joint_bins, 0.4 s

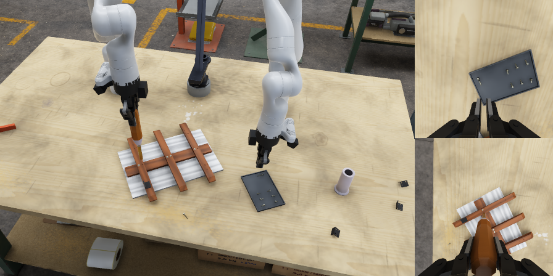R joints 30 25 1 84 -1 70 -112, 472 -89 252, 0 1 -100, -99 -12 0, 30. L joints 17 28 23 121 -27 36 -73, 427 305 92, 2 -8 -100, 99 15 0, 8. Camera 1254 307 1014, -69 -15 -71, -21 98 0

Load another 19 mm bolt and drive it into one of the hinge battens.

128 128 128 128 128 128 128 0 152 140 148 135 118 116 70 27
